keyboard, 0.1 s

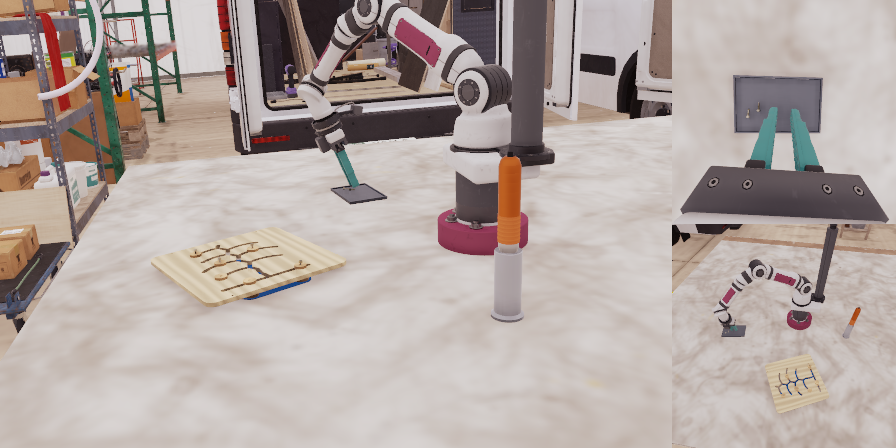R 16 404 1580, 34 94 7, 26 -2 -97, 19. Camera 443, -2 31 95, 100 6 0

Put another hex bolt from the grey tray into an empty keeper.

> a5 f1 w10 i1 l3
